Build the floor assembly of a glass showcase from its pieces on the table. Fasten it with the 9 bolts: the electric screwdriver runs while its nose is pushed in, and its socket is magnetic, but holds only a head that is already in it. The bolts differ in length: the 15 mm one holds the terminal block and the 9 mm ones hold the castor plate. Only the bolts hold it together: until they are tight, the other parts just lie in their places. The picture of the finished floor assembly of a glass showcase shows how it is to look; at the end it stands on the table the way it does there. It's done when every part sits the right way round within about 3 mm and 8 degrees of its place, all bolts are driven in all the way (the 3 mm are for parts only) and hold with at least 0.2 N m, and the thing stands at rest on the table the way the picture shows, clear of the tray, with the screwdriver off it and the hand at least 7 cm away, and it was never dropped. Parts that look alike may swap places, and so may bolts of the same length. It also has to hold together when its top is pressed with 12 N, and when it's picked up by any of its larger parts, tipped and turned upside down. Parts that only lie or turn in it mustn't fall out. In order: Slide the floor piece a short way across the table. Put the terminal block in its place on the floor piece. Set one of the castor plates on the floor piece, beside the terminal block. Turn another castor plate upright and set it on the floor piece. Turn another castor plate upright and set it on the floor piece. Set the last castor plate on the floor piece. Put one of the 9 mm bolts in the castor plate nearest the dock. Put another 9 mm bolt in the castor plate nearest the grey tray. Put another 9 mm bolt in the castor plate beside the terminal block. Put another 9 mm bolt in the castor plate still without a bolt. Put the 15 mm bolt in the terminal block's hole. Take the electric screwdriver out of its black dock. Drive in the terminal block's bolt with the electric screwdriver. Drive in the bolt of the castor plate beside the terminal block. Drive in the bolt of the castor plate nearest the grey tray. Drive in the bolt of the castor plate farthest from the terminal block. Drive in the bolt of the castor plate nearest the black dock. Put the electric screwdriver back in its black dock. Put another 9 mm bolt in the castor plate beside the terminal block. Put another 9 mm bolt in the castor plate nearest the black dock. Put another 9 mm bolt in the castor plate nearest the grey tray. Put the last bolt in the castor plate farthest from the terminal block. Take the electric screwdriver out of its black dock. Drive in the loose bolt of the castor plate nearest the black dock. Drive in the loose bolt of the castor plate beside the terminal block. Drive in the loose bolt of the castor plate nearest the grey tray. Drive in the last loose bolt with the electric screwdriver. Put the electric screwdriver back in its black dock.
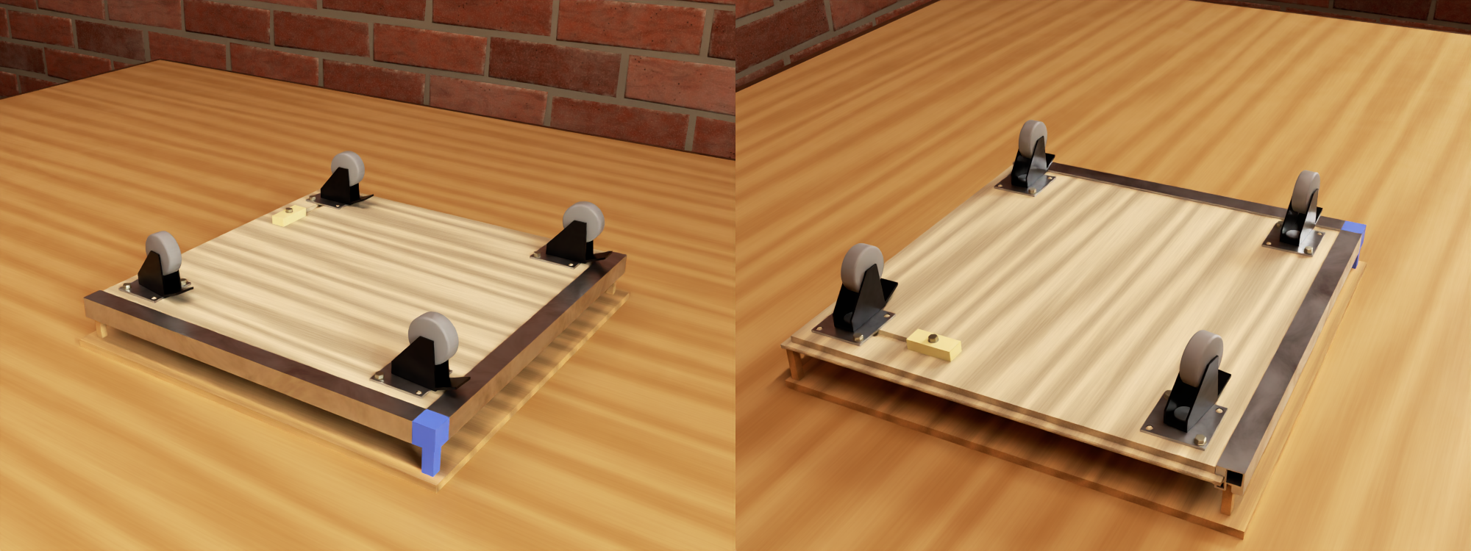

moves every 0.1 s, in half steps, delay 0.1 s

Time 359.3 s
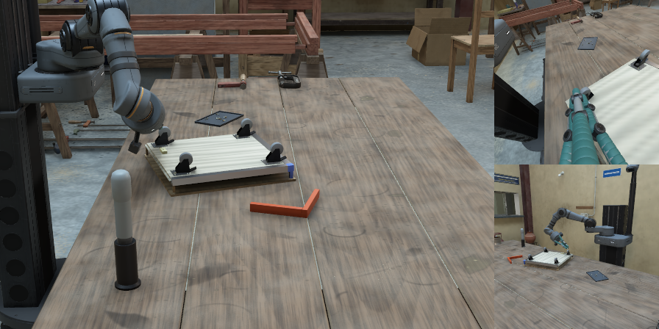C520 R437646720504544590588455518008e417569688

R500528500
R500516497
R500508497
hold
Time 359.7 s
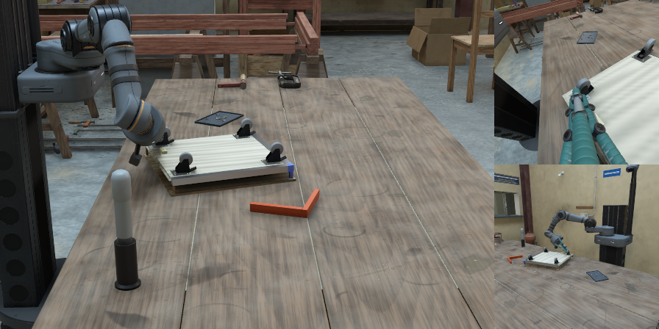C520 R437653720504545589588455518008e418574687

hold
R500500500
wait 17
R499502502
R493504505
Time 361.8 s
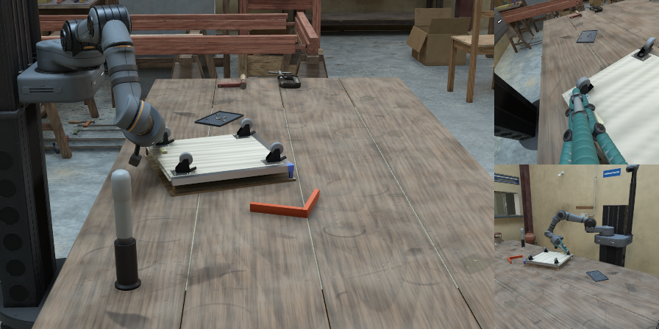C520 R437654720505545589588455518008e418574687

R492508506
R496510502
R500508500
R500506500
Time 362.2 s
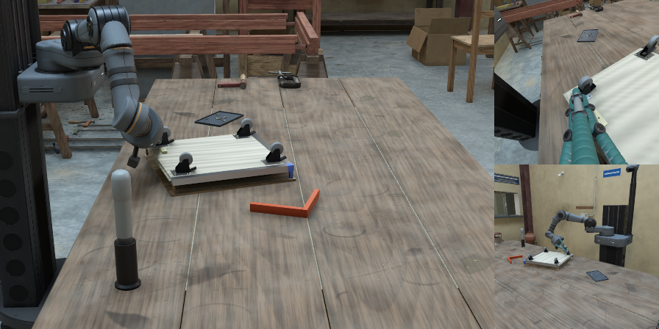C520 R436655721505545589588455518008e417575687

hold
R500502500
R500502500
hold
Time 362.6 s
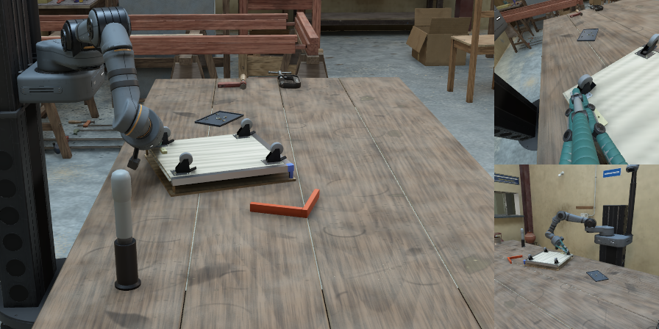C520 R436656721505545589588455518008e418576687

R499502502
hold
R502502501
hold
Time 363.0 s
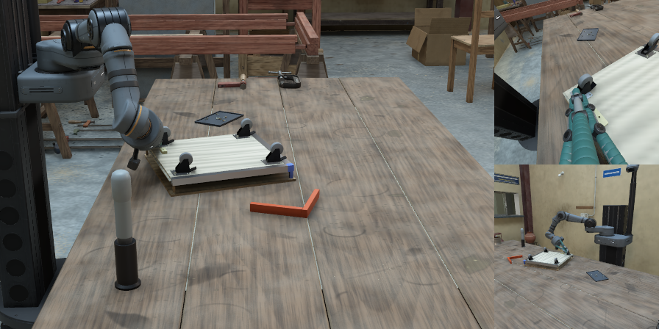C520 R436656721505545589588455518008e418576687

hold
R499500502
hold
R500502500
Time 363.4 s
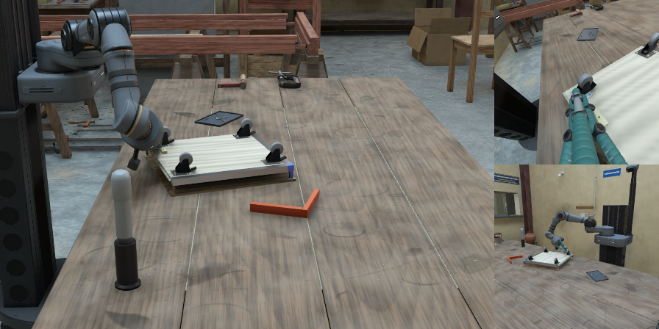C520 R436657721505545589588455518008e418576687

hold
hold
hold
hold
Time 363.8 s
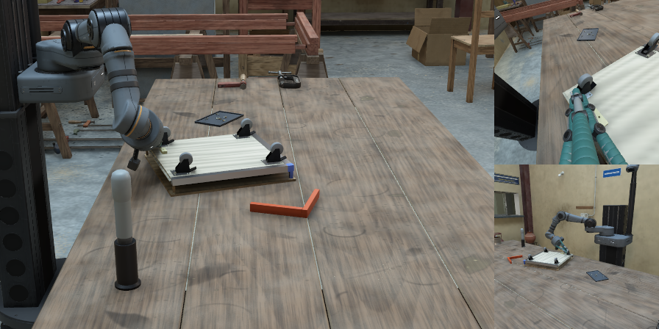C520 R436657721505545589588455518008e418576687

hold
hold
hold
hold
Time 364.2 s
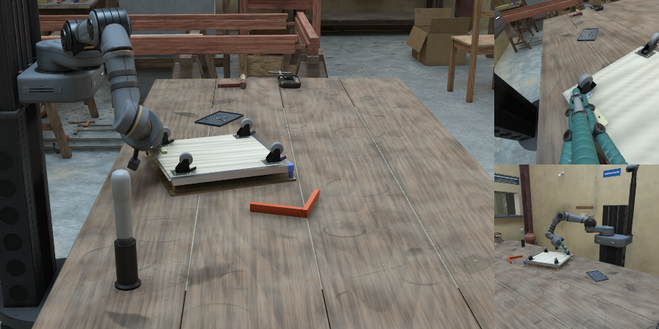C520 R436657721505545589588455518008e418576687

hold
hold
R500502500500500500505
hold
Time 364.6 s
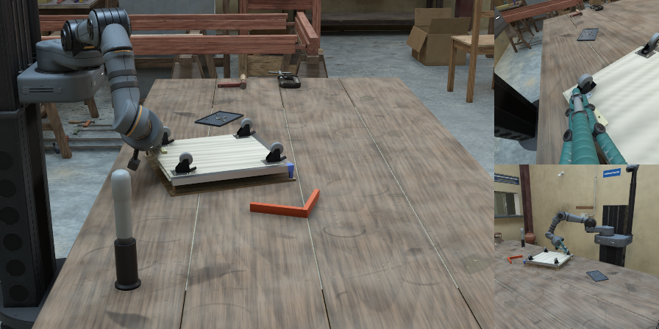C520 R436657721505545589588455518008e418576687

hold
hold
hold
R497502500
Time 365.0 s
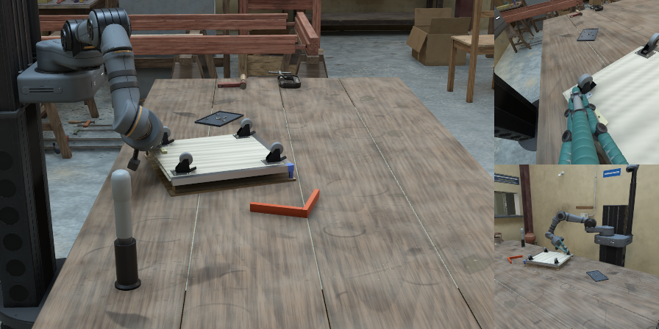C520 R436657721505545589588455518013e418576687

R494500501
R494502501
R493502499
R494500498
